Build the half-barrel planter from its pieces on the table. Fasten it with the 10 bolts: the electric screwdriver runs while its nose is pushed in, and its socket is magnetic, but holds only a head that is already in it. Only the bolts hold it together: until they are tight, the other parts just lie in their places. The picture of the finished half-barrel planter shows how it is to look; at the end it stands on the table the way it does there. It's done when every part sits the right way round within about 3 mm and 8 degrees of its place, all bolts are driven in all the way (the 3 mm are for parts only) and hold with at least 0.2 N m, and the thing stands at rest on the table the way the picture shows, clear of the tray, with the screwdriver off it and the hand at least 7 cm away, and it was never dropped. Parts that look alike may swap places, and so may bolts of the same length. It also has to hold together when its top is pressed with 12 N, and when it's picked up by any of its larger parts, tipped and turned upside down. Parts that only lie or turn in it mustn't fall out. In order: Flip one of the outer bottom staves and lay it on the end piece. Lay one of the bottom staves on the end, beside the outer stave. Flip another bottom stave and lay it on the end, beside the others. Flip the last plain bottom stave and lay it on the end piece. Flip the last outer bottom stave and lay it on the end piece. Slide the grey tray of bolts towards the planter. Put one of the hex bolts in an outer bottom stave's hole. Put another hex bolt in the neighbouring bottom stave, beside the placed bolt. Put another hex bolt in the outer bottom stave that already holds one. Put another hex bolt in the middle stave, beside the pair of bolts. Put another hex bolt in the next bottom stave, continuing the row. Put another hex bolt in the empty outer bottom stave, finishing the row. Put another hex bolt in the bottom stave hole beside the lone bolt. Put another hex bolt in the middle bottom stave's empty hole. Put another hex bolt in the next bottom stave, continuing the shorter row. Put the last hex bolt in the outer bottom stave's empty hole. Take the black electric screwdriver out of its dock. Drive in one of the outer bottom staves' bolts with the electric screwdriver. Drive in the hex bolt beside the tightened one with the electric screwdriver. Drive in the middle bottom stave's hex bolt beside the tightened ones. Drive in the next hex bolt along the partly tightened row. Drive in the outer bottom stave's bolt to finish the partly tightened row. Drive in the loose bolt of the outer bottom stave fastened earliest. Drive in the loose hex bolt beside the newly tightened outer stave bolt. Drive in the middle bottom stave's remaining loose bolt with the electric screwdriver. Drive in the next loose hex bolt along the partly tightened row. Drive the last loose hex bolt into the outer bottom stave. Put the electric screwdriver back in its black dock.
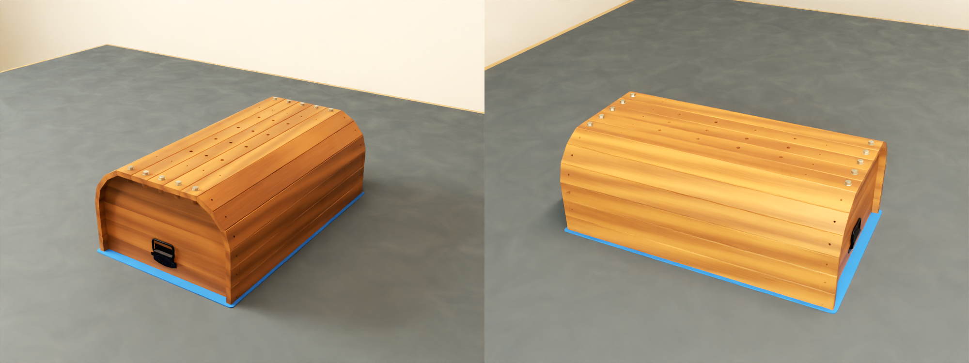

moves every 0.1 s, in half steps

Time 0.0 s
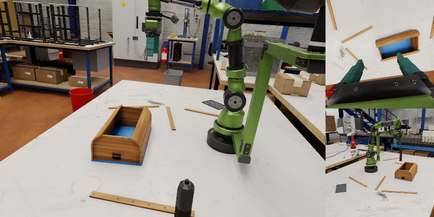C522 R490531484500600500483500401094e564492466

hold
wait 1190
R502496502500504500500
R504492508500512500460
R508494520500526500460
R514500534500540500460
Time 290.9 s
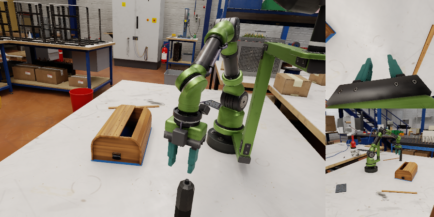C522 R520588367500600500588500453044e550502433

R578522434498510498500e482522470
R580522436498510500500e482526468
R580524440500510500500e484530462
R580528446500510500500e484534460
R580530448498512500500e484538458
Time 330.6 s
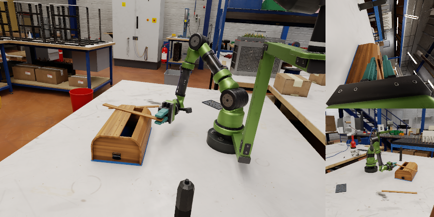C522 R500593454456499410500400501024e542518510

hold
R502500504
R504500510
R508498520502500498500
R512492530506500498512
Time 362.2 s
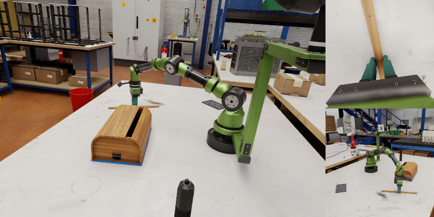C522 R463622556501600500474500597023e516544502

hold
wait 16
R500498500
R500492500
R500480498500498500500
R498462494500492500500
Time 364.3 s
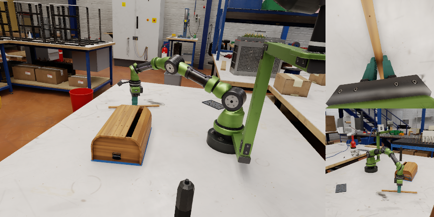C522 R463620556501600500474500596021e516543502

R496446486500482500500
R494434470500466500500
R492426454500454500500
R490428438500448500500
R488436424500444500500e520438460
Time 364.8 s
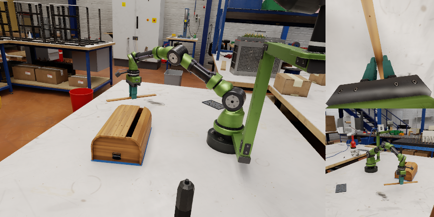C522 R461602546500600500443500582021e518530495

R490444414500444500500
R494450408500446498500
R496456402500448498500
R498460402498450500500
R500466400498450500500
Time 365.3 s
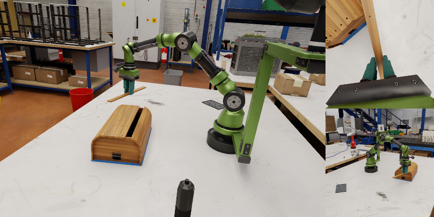C522 R459589521500600500410499543021e525514482

R502472400500450498500
R504476396500448498500
R508482396500446500500
R510490398500442500500
R512500404500438498500
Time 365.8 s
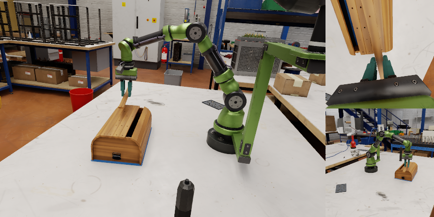C522 R461583492499600501400499492021e534505471

R514512416498440498500
R514522430498446498500
R510532450500458500500
R506536468500474500500
R502534486500488500500
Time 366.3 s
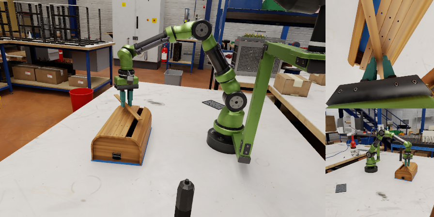C522 R464589475500600501413500450021e536503467

R500526496
R498516500
hold
R500502502
hold
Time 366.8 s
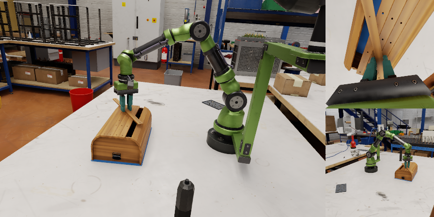C522 R464593475500600501414500449021e534504467

R500500500
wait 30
R500500500500500500515
hold
hold
hold
R500498500
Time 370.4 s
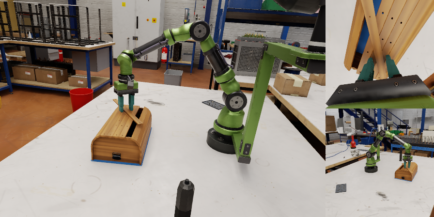C522 R464593475500600501414500449036e534504467

R500492500
R500482502498500502500
R496462506494500508500
R492446512486500516497
R488436524476500528509
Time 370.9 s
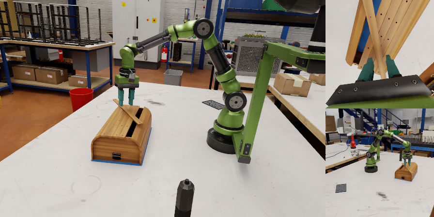C522 R463586476493600495414492449036e539501469

R486438538468498540500
R484450554464498550497
R484468568462500554500
R484490576462502558500
R486510576462502560497
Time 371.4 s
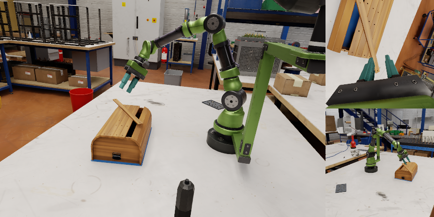C522 R459575492450579464431439460032e551497481

R488524570464502560500
R488530560466502560497
R488534546466502562500
R488538534468504560500
R486542524472504552500
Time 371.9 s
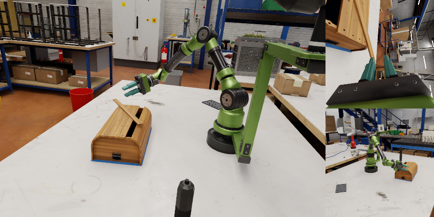C522 R456583507418526448477403489026e549513510

R484546516478504542500e476596578
R482542504488502528500
R480532496494502516500
R482518492
R488508492
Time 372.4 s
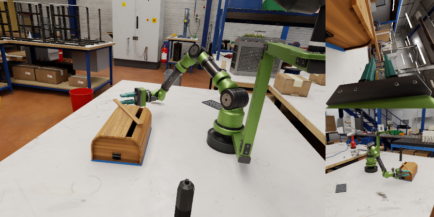C522 R451593508414499449501400500026e544531522

hold
hold
hold
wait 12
R498500498
R492500494
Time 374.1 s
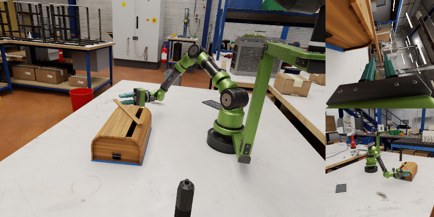C522 R450593507414500449500400500026e544531522

R484500488
R476500484
R474498484
R478500486
R486500492
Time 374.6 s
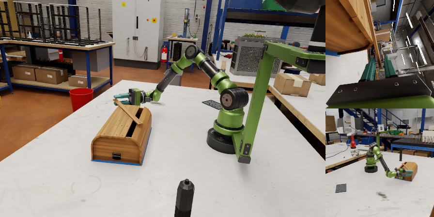C522 R444593503414500449500400500026e540532521

R494500496
hold
hold
R500500500500500500474
hold
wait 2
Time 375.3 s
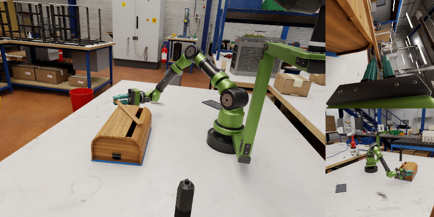C522 R444593503414500449500400500012e540532520

hold
hold
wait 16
R500494500
R502488500
R504478498494500494500
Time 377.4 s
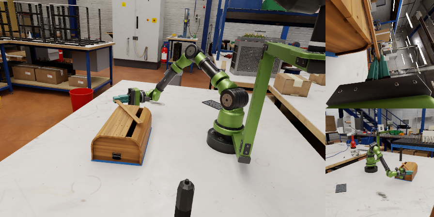C522 R444592503414500449500400500006e540531520

R504470496486498488500
R508468490474494480500
R514470484462492472500
R518472478456492466500
R522476472452490462500
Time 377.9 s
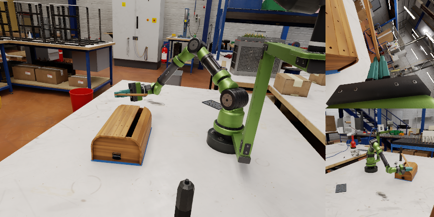C522 R447584500417503444478406527006e542522515

R528482466450490460500
R532484462450490460500
R536486460450490458500
R540488460452490456500
R542490456454492456500
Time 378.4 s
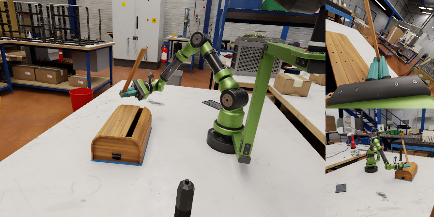C522 R456579489425506435444444560006e544515509

R544492452454492454500
R546494454454492454500
R548496456454492454500
R550498454456490452500
R550498454456490452500
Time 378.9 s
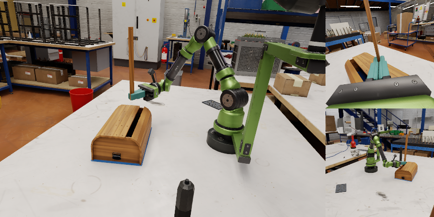C522 R468578478432507427427496568006e547509502

R550498456458492452500
R550500458458492450500
R552504460460490450500
R552506464460490450500
R550508468460492450500
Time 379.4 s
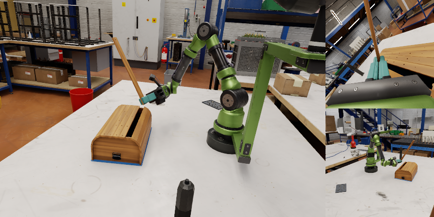C522 R483578465442506419437560549006e548505498

R548508470462490448500
R544510472464490448500
R540512474464490448500
R536516478464490448500
R532520480468490450500
